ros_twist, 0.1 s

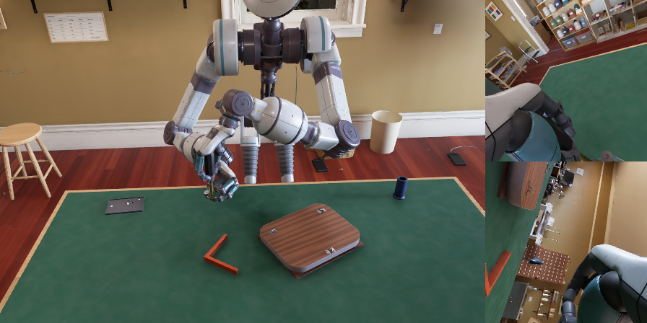R 663 -249 931, 82 -55 -18, 58 77 26, 0, tips 25 49 133, 28 64 135, 9 55 81. L 658 -247 1041, 2 1 -100, -65 76 0, 20, tips 27 -39 153, 35 -79 154, 8 -80 155. Base. Camera 1793 -144 1795, -85 0 -53, 2 100 -3

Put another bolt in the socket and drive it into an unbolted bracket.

right_twist: {linear: {x: 0.000, y: 0.000, z: 0.000}, angular: {x: 0.00, y: 0.00, z: 0.00}}
right_gripper: {position: 0.000}
right_thumb: {thumb_x: 0.000, thumb_y: 0.000, thumb_z: 0.000}
right_index: {index_x: 0.000, index_y: 0.000, index_z: 0.000}
right_middle: {middle_x: 0.000, middle_y: 0.011, middle_z: -0.008}
left_twist: {linear: {x: 0.000, y: 0.000, z: 0.000}, angular: {x: 0.00, y: 0.00, z: 0.03}}
left_gripper: {position: 0.005}
left_thumb: {thumb_x: 0.000, thumb_y: 0.000, thumb_z: 0.000}
left_index: {index_x: 0.000, index_y: 0.000, index_z: 0.000}
left_middle: {middle_x: 0.000, middle_y: 0.000, middle_z: 0.000}
cmd_vel: {linear: {x: 0.000, y: 0.000}, angular: {z: 0.00}}
